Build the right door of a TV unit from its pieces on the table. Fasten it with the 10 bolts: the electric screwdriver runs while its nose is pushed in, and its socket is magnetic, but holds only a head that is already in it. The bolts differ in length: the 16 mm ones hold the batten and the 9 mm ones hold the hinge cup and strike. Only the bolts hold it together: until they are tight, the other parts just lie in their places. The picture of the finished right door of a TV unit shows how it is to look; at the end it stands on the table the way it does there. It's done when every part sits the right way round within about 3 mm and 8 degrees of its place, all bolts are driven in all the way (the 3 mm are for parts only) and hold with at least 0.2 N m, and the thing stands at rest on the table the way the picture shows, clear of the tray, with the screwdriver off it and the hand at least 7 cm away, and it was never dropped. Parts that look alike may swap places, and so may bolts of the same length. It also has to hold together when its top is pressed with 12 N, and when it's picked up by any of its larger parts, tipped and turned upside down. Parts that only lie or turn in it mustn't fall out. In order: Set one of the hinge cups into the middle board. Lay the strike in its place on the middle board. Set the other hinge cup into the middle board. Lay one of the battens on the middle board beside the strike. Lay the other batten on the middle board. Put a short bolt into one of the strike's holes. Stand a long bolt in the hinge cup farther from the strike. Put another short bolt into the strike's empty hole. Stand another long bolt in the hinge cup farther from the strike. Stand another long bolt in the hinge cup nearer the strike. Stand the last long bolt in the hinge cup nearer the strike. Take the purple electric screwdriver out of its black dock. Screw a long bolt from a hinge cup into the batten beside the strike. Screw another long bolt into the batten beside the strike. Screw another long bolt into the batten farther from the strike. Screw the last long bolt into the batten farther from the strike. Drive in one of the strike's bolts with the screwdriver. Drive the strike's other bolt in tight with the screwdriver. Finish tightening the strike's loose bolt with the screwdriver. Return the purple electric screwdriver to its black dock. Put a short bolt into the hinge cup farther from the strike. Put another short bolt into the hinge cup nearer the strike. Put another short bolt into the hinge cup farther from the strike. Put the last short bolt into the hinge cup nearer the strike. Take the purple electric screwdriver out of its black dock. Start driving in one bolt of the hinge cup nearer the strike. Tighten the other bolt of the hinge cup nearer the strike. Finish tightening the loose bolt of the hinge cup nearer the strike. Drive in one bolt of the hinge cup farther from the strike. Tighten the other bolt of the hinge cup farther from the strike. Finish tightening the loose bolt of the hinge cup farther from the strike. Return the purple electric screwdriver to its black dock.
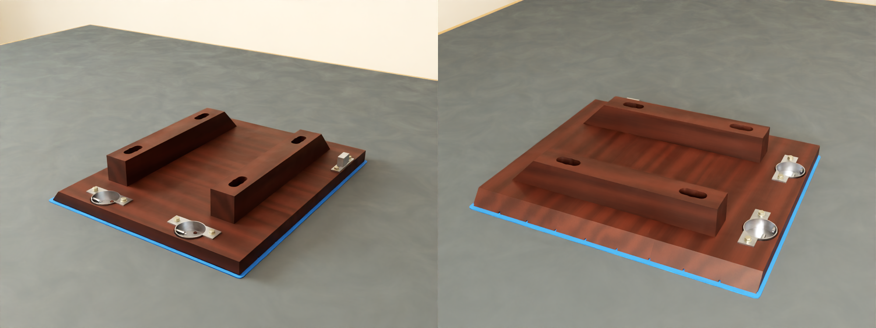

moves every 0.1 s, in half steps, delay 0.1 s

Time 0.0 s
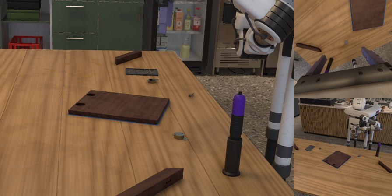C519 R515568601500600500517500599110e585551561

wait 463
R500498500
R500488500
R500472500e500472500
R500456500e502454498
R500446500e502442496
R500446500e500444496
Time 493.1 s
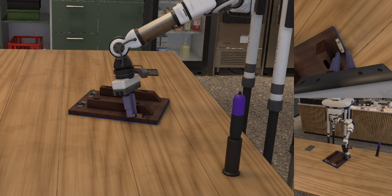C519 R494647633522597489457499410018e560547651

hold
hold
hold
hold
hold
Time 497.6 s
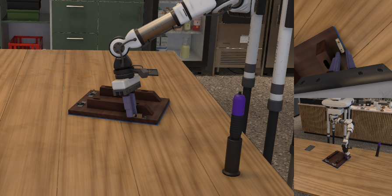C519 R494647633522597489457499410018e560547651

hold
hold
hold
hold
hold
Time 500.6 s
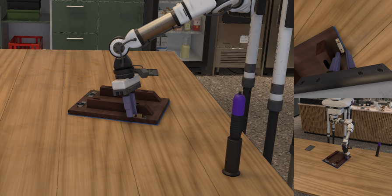C519 R494647633522597489457499410018e560547651

R496452508500502502500
R498434514502504502512
R501442532504514506500
R505464552506526510500
R505484566508534512500
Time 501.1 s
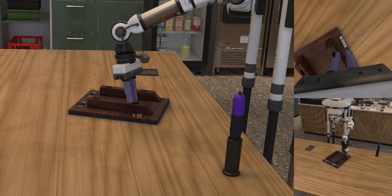C519 R494635638518598489451499413025e563539651

R506492570510534512500e540488489
R504496572510534512500e544512483
R504498574512536512500
R504498572512536512500
R504498572514534510500
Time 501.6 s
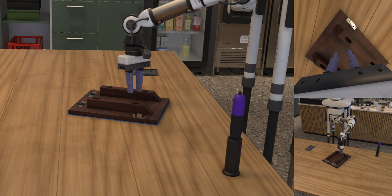C519 R495633656504600495426499433030e574537649

R502500572514534510500
R502502572514536508500
R502500570514536508500
R503500568516534506500
R504500570516534506500
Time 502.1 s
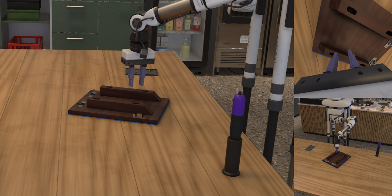C519 R496633674496600507408499460030e578539647

R504498574516536506500
R504500576516536504500
R502502574516534502500
R504504574516534502500
R504504574516536502500
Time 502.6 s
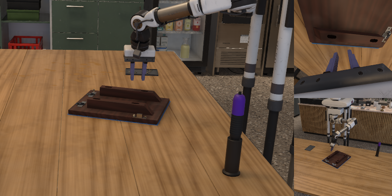C519 R497633694498598522400500490030e577545646

R504502574518536500500
R504502574518536498500
R504502572516534498500
R504502572516534498500
R506502572516536496500
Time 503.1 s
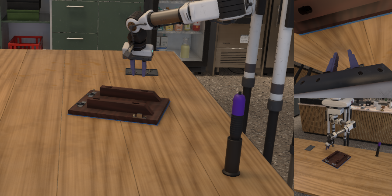C519 R498633713508593536402499522030e569554647

R506502572516536494500
R504502572514534494500
R504500574514534494500
R502500572514534492500
R504498570514536490500
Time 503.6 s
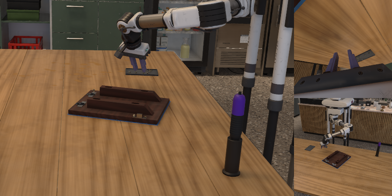C519 R499633732525587543415499552030e555562652

R502498570514536490500
R502498570512534490500
R502498572512534490500
R506498572512534488500
R506498572510536488500
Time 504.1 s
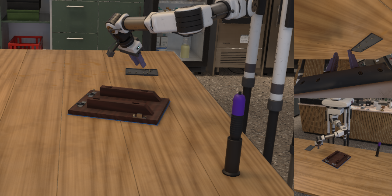C519 R500633750547579540435499576030e538570664

R504498570508536488500
R504500572508534486500e432506581
R504500574508534486500
R504500574508534486500
R504502572506536486500
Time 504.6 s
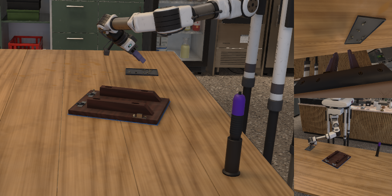C519 R501633769567569528462500593030e521573684

R506504570504536484500
R508502572504534484500
R508502572502534484500
R508504570502534486500e473508623
R503516564500532486500e481500622
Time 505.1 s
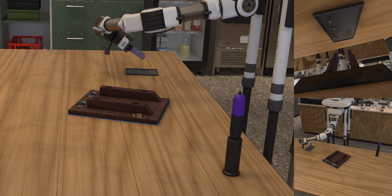C519 R502633787582557505494500600030e509579712

R501532552500526488500e489496620
R499538534500516494500
R500534516500508498500
R500526502500502500500
R500512500
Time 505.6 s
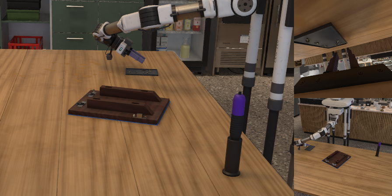C519 R503641797586551491510500599030e507580737

hold
hold
hold
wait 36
R500500500500500500490
R506506500500498500500
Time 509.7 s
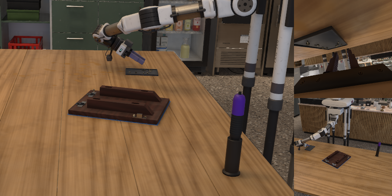C519 R503642797586551492510500600030e507581737

R516516498500498500482
R524524497500496500500
R528526497500496500500
R524522495e500504480
R518516498
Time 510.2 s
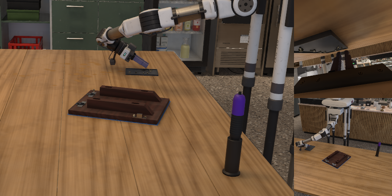C519 R508647797586551494507500600012e508584733

R512512498
R512510498
hold
hold
hold
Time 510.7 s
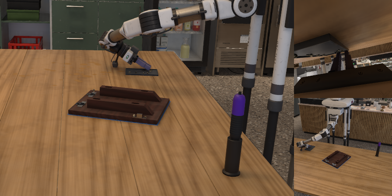C519 R510649796586551495507499600012e508584731

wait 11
R504504500500500500488
hold
hold
hold
hold
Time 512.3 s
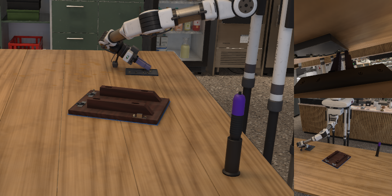C519 R510649796586551495506499600009e508584731

hold
hold
hold
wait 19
R500492498
R498478498498500502500
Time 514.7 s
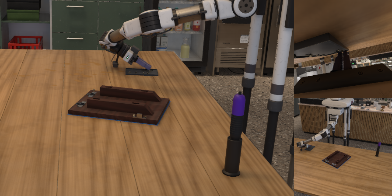C519 R510649796586551495507499600004e508584731

R486464482500498508500
R471460461500494514500
R457462443500488520500
R447466433501486526500
R442468425501486528500
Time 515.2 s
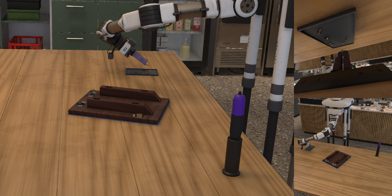C519 R504640787579561499501500600004e507576720

R444470419499488528500
R446472417497488528500e520442424
R446472417497486530500
R446472417497486530500
R446474417497486530500
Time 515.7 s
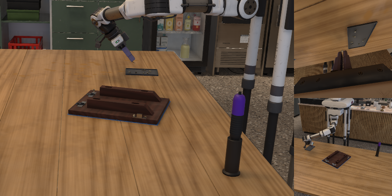C519 R489632766560580507489500599004e511562700

R446480415495486530500
R448482411493486532500
R450486409493486532500
R454490409493484532500e543460445
R458494409491484532500
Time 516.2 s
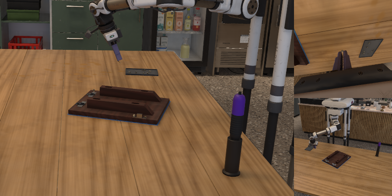C519 R475627744534594509476499597004e521552683

R462498407489484532500
R464504407489484532500
R462510405489484532500
R466516403487484532500
R470520403485484532500
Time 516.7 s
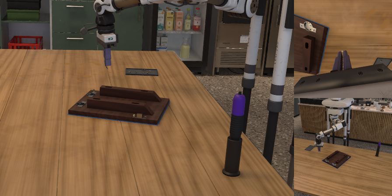C519 R465628719505600503462499593004e533544670

R474522403485484532500
R476522402485484530500
R478524404483484528500
R480524410483486528500
R482526424485488524500
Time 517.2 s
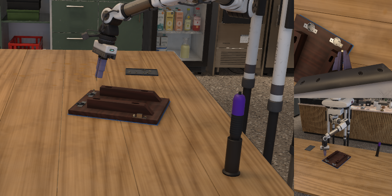C519 R458634694478597487449500586004e543542662

R487530436488490520500
R491534460492492512500
R496532480496496506500
R498522494
hold
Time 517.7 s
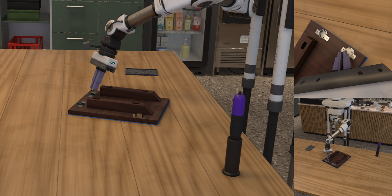C519 R456642682468592478443500582004e546545659

hold
hold
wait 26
R500502500
R500504500
R500506500
